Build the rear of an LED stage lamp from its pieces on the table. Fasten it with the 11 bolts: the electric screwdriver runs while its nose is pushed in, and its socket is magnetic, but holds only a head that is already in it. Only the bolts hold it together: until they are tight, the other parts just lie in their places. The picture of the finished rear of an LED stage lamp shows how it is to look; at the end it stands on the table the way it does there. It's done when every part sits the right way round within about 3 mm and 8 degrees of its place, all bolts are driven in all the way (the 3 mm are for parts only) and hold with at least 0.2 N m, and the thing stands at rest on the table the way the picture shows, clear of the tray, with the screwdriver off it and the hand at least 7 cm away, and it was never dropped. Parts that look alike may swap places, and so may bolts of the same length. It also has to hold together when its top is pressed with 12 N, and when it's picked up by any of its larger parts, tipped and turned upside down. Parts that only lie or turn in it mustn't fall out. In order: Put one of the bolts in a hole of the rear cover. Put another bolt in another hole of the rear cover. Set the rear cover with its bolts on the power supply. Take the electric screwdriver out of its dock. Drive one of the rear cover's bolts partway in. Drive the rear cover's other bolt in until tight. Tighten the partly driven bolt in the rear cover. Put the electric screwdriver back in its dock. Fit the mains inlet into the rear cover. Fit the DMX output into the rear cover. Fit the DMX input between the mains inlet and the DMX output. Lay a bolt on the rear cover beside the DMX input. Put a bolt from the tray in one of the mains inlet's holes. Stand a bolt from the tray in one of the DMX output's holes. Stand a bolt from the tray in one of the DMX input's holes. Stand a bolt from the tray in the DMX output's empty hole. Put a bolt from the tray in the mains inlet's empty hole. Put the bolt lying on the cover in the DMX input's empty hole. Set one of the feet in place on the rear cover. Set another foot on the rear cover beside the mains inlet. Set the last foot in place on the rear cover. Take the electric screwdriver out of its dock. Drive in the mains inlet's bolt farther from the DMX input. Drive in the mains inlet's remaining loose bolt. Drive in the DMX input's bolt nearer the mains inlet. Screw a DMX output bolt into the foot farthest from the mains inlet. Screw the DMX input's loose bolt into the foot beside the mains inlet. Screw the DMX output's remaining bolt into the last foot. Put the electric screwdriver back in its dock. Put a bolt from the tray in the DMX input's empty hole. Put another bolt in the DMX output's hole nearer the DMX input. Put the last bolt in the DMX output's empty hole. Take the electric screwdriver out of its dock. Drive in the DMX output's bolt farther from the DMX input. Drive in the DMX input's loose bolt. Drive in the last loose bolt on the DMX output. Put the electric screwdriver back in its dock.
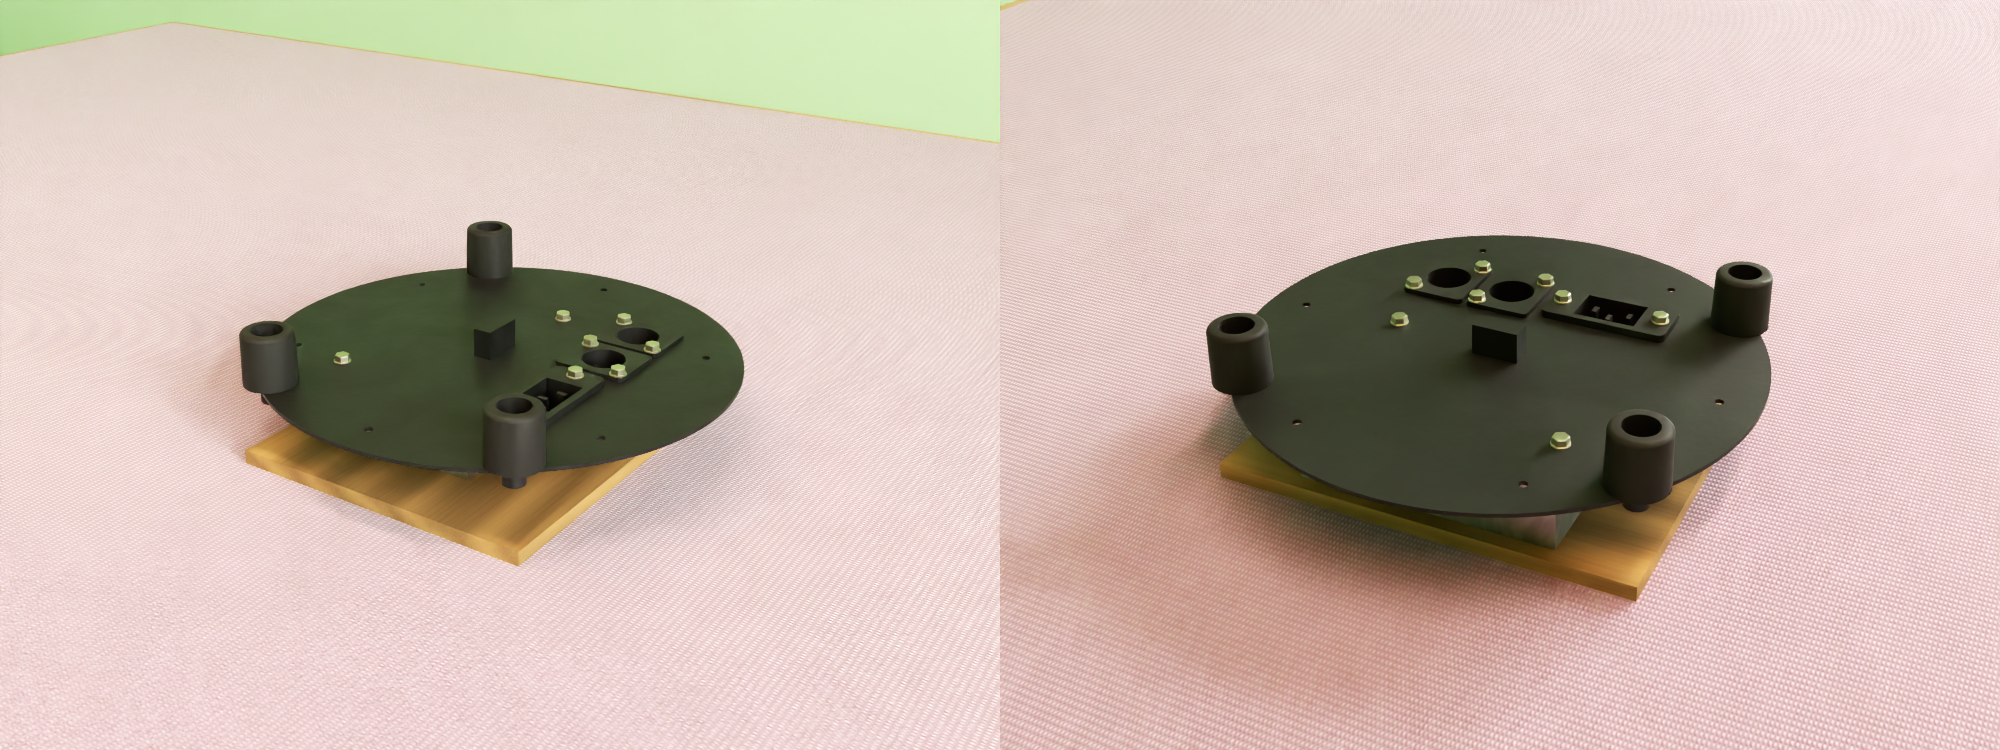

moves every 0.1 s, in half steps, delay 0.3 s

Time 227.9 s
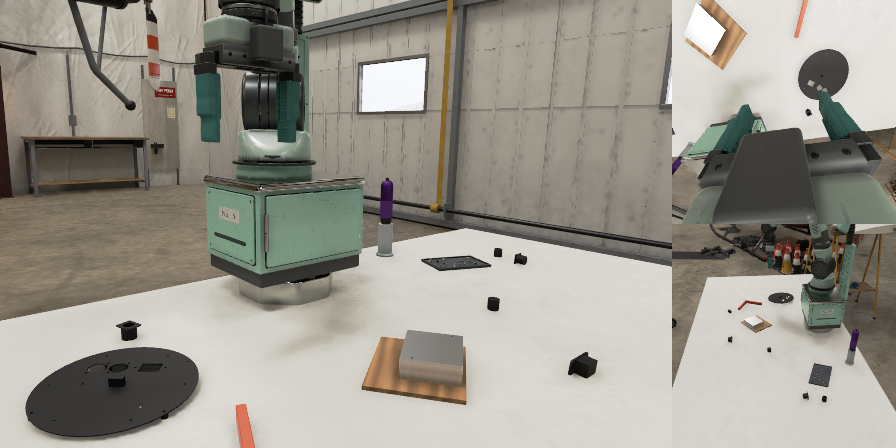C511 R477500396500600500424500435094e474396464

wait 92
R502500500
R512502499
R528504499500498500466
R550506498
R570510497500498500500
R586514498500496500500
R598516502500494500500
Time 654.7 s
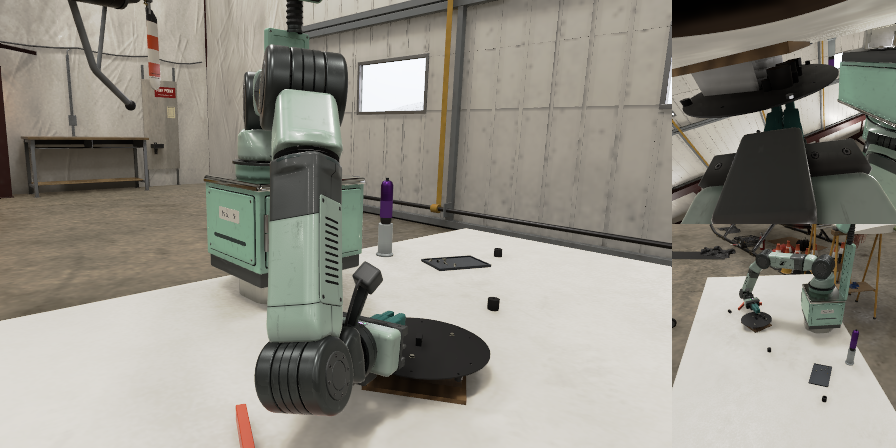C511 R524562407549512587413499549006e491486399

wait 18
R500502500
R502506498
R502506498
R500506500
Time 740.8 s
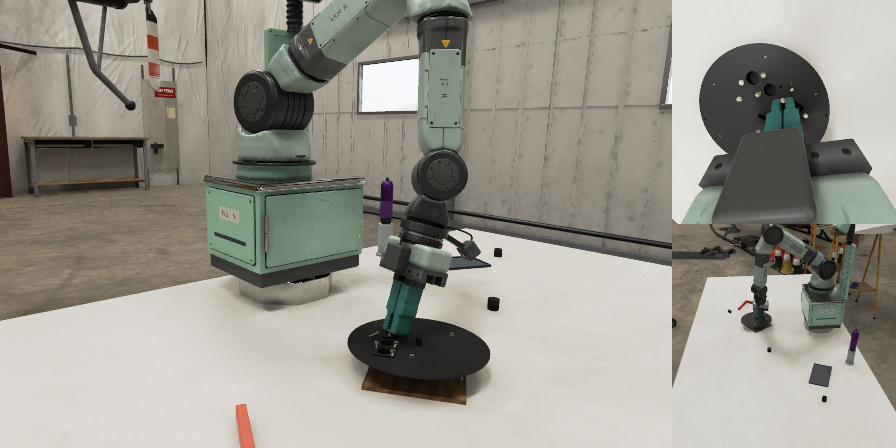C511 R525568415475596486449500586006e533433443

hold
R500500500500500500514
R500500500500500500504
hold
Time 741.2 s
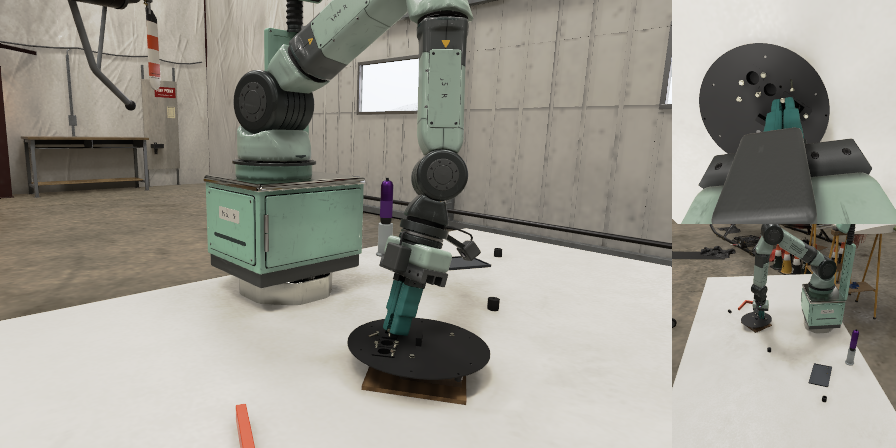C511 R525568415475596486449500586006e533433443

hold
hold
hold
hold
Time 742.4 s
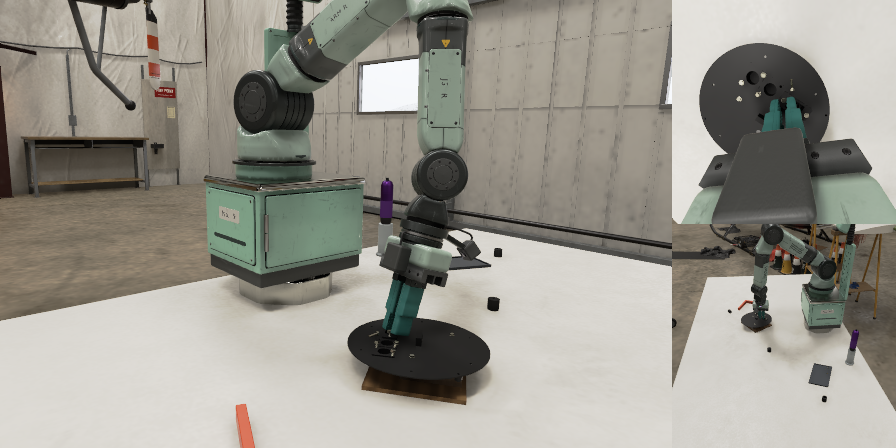C511 R525568415475596486449500586010e533433443

hold
hold
hold
hold
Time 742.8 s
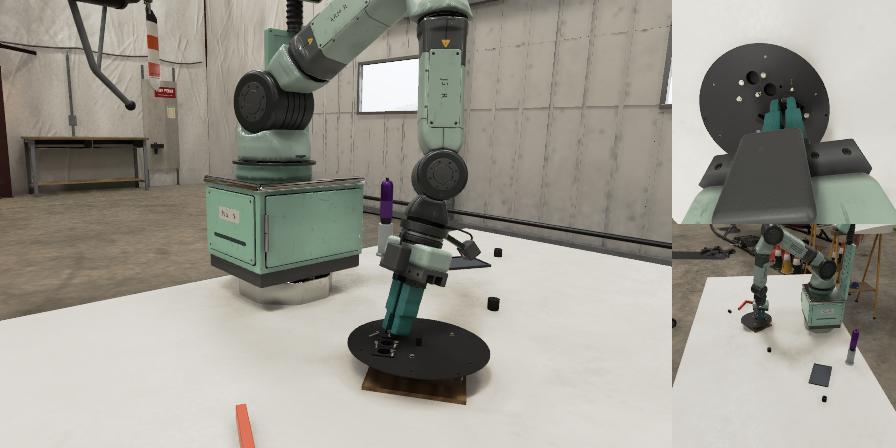C511 R525568415475596486449500586010e533433443

hold
hold
hold
hold
hold
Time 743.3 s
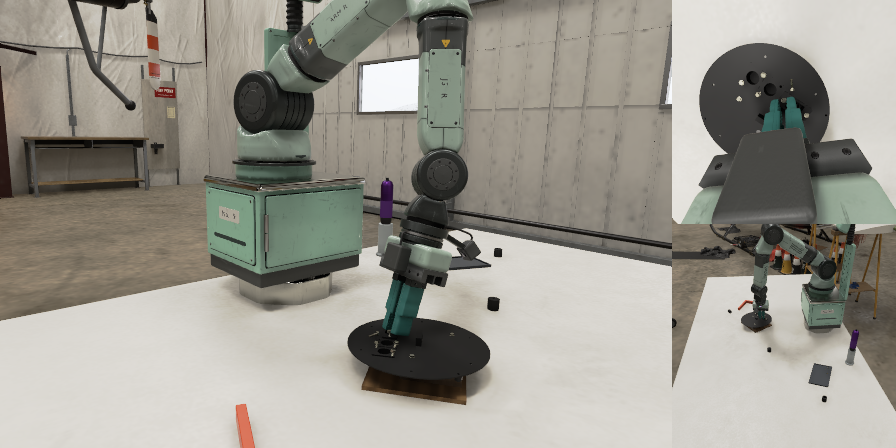C511 R525568415475596486449500586010e533433443

hold
hold
hold
hold
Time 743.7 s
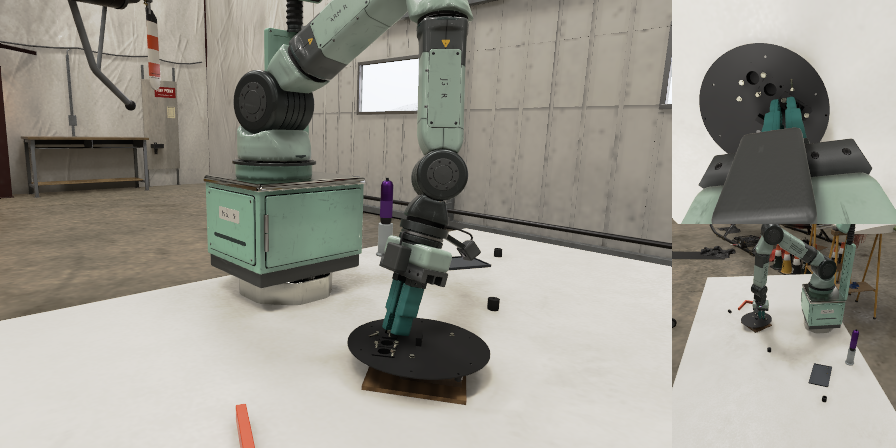C511 R525568415475596486449500586010e533433443

hold
hold
hold
hold
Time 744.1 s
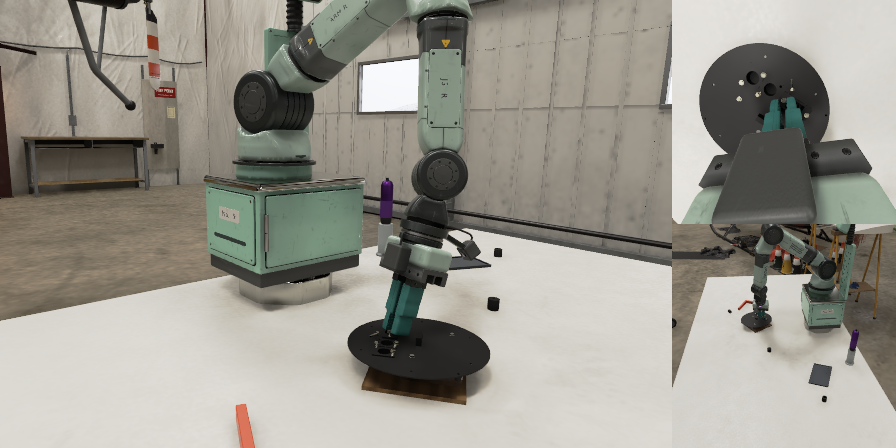C511 R525568415475596486449500586010e533433443

hold
hold
hold
hold
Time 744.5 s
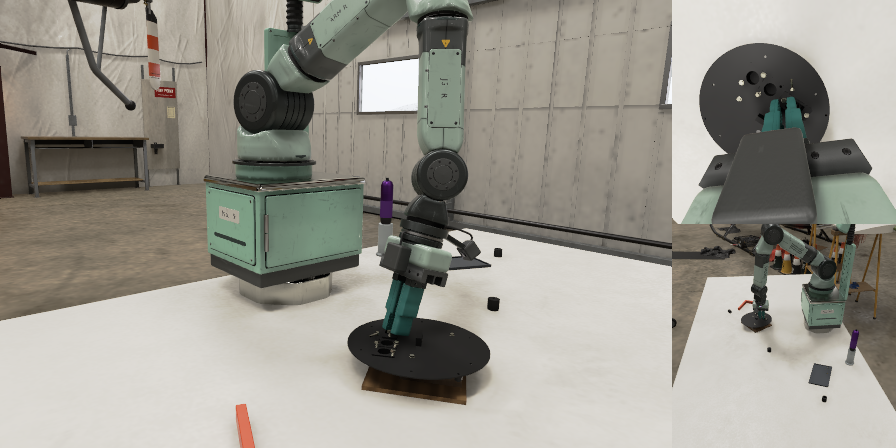C511 R525568415475596486449500586010e533433443

hold
hold
hold
hold
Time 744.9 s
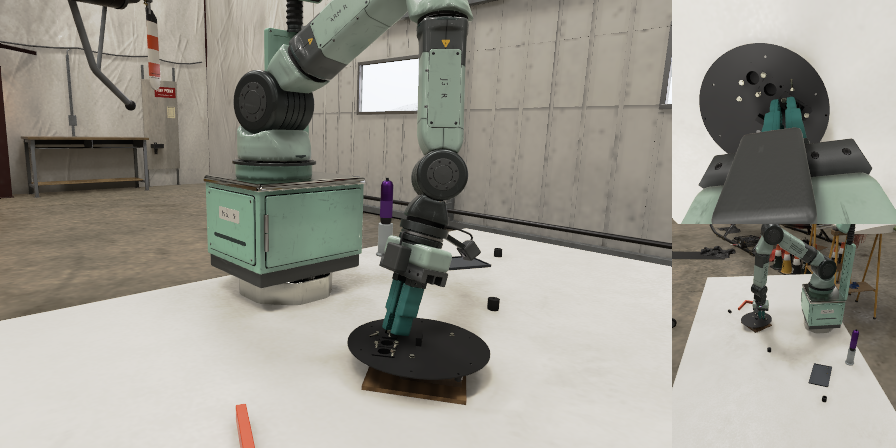C511 R525568415475596486449500586010e533433443

hold
hold
hold
hold
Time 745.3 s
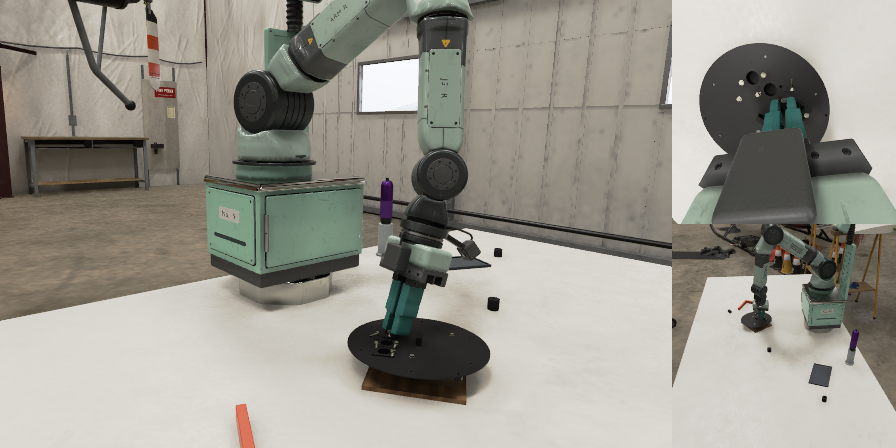C511 R525568415475596486449500586010e533433443

hold
hold
hold
hold
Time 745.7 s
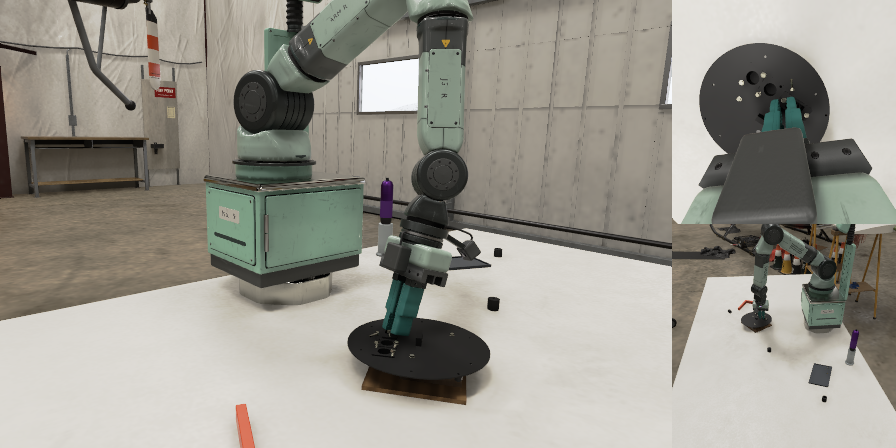C511 R525568415475596486449500586010e533433443

hold
hold
hold
hold
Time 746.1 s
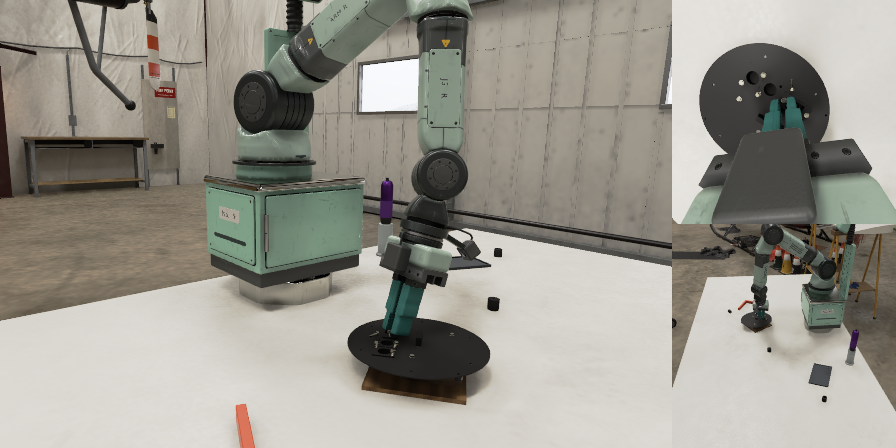C511 R525568415475596486449500586010e533433443

hold
hold
hold
hold
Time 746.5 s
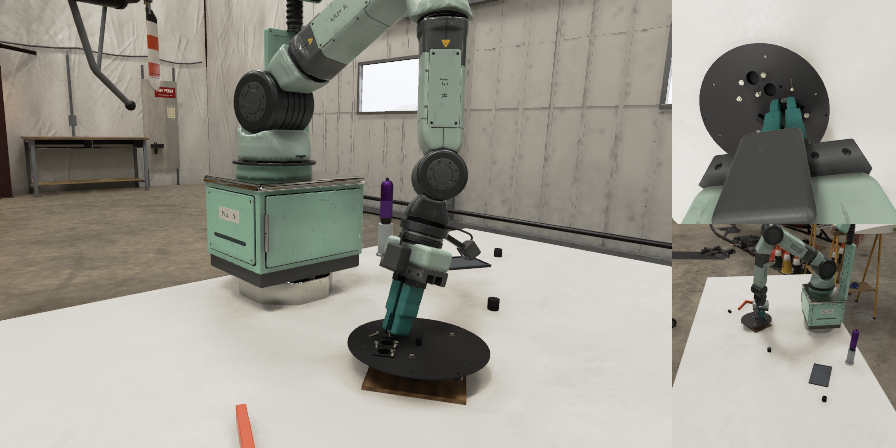C511 R525568415475596486449500586010e533433443

hold
hold
hold
hold
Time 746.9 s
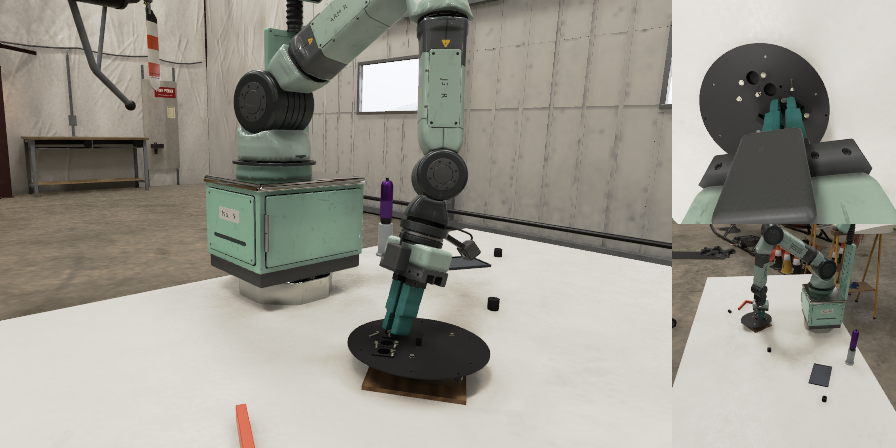C511 R525568415475596486449500586010e533433443

hold
hold
hold
hold
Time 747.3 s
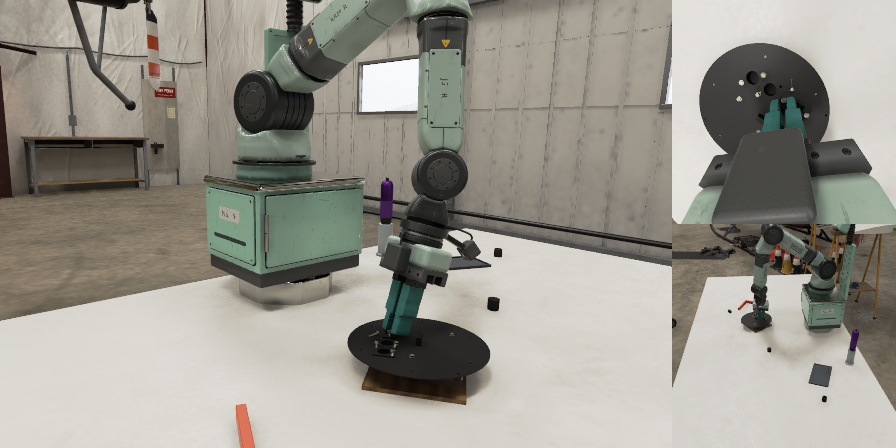C511 R525568415475596486449500586010e533433443

hold
hold
hold
hold
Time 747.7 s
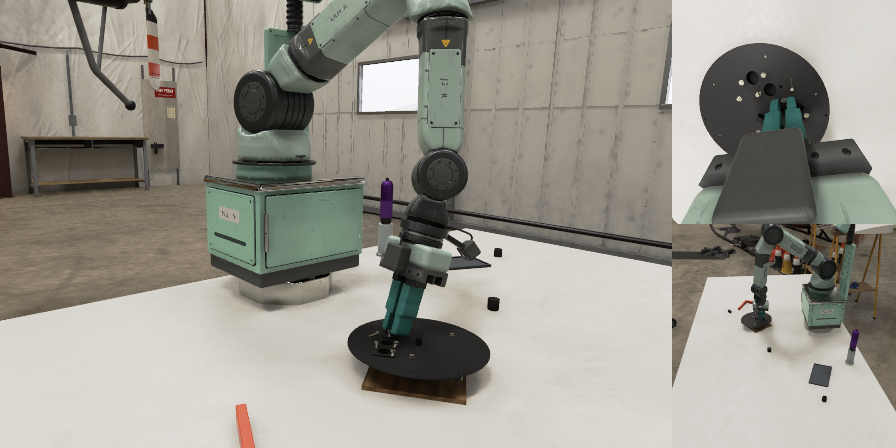C511 R525568415475596486449500586010e533433443

hold
hold
hold
hold
hold
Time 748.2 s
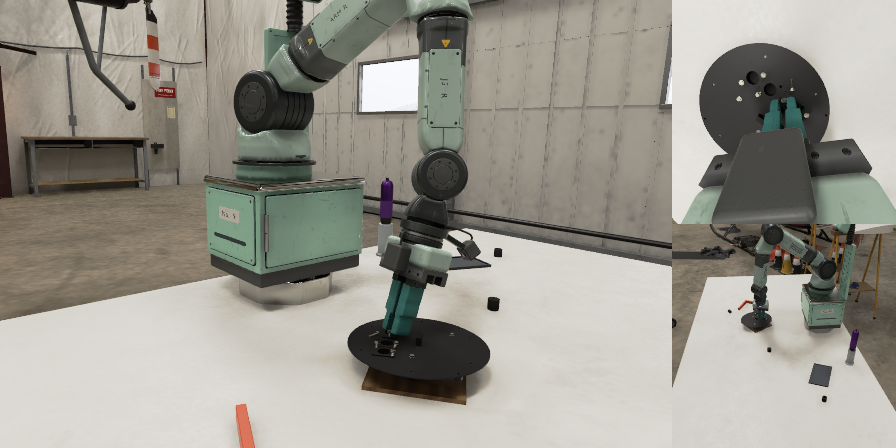C511 R525568415475596486449500586010e533433443

hold
hold
hold
hold
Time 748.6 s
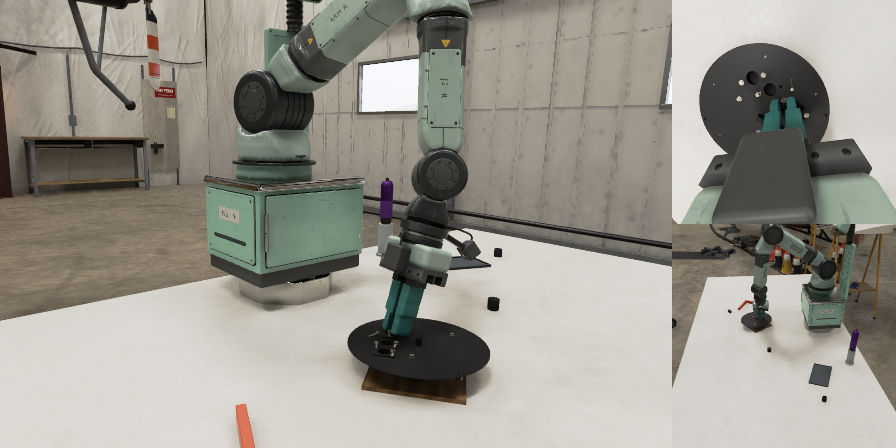C511 R525568415475596486449500586010e533433443

hold
hold
hold
hold
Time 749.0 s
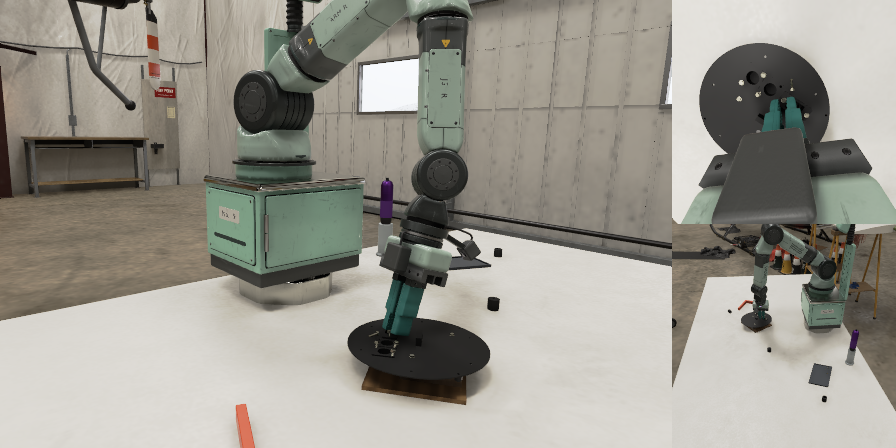C511 R525568415475596486449500586010e533433443

hold
hold
hold
hold
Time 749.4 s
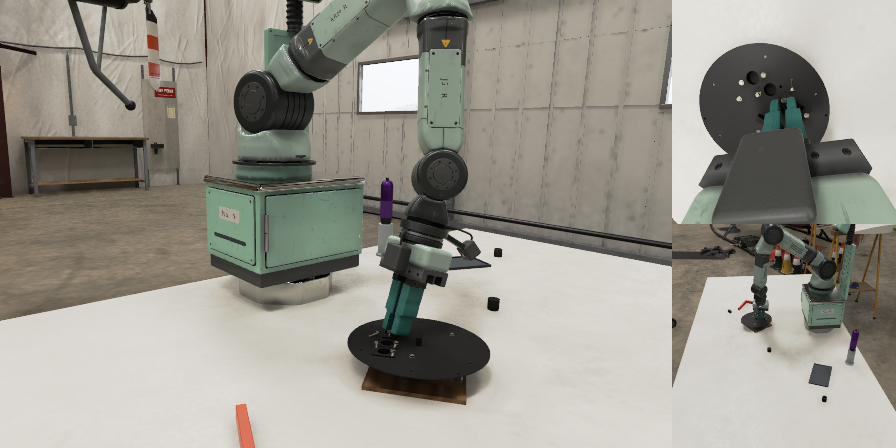C511 R525568415475596486449500586010e533433443

hold
hold
hold
hold
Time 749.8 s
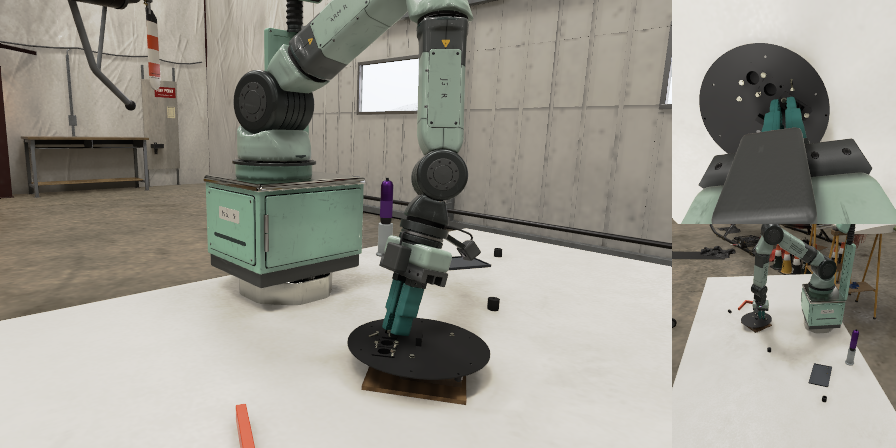C511 R525568415475596486449500586010e533433443

hold
R500498500
R500494500
R498486500
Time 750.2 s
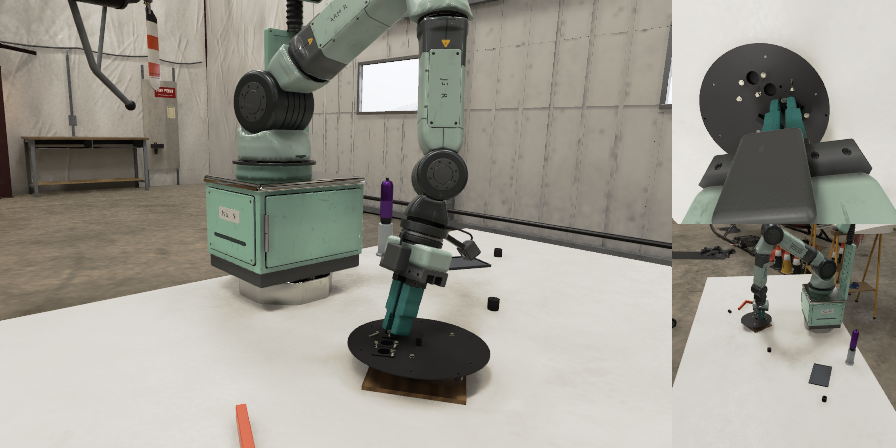C511 R525568415475596486449500586010e533433443

R496480500502502498500
R488478499504508494524
R480480497505514488500
R472486497507518484500
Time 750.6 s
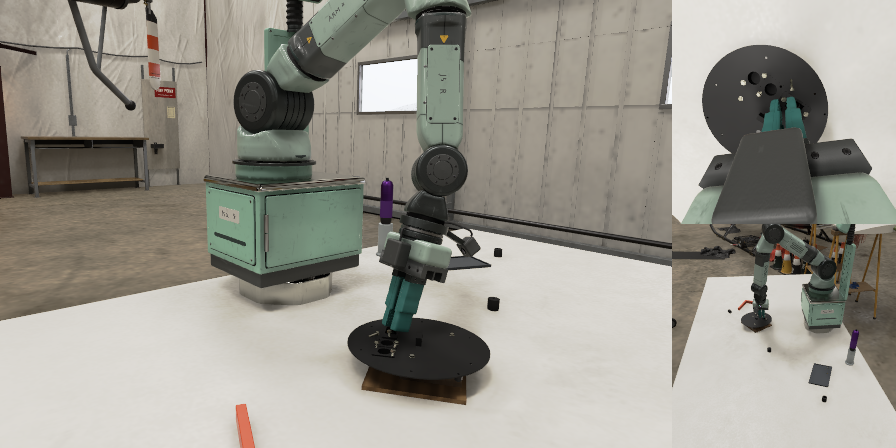C511 R525566415476596486450500586010e531430443

R466494497509522480500
R464500496509522478500
R470506497507518482500
R478508499505514486500
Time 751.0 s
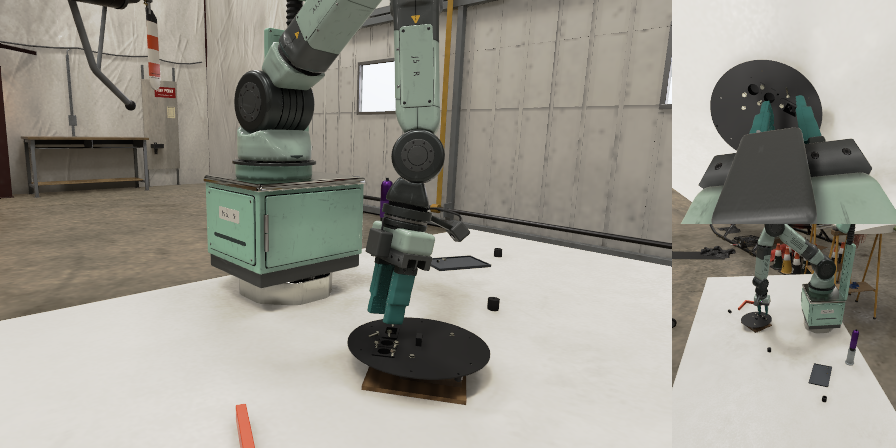C511 R519563415486599494461500592034e518425435

R488508499504508492500
R494506498
R498504500
hold
